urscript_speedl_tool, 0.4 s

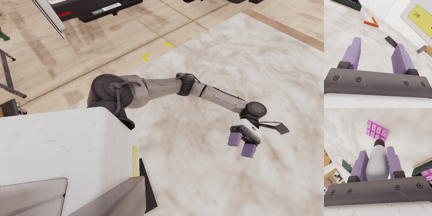R 148 416 -762, 13 84 -53, -53 51 68, 35. L 292 428 34, -55 0 -84, -79 -34 52, 60. Base. Camera 1351, 0 91 42, 100 0 0

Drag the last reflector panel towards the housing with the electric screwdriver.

speedl(in_tool([0.001, -0.003, -0.007, 0.00, 0.00, 0.00]), a=5) # right
rq_move(218) # right
speedl(in_tool([0.000, 0.000, 0.000, 0.00, 0.00, 0.00]), a=5) # left
rq_move(91) # left
set_base([0.000, 0.000, 0.000])
